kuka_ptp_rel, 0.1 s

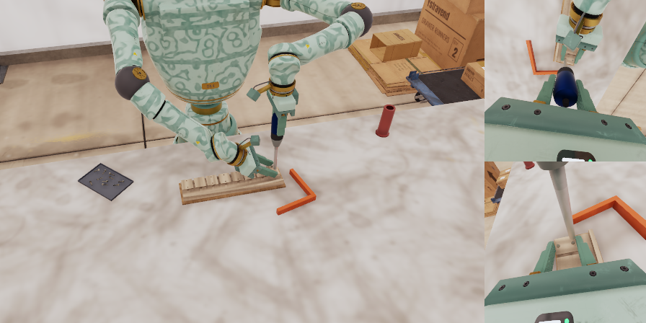R joints 81 4 -123 67 -10 19 -106, 470 133 792, -1 81 -59, 100 1 0, 40. L joints 98 34 -93 100 123 -106 10, 486 141 971, 0 0 -100, -100 -1 0, 37. Torso joints 317. Base. Camera 1365 -165 1711, -71 16 -69, 22 98 0

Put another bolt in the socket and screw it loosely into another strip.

R: PTP_REL {A1 0.06, A2 0.01, A3 -0.04, A4 0.03, A5 0.01, A6 0.02, A7 0.04}
R: GRIP(0.7)
L: PTP_REL {A1 0.56, A2 -0.03, A3 0.02, A4 0.06, A5 0.68, A6 -0.34, A7 0.23}
L: GRIP(27.0)
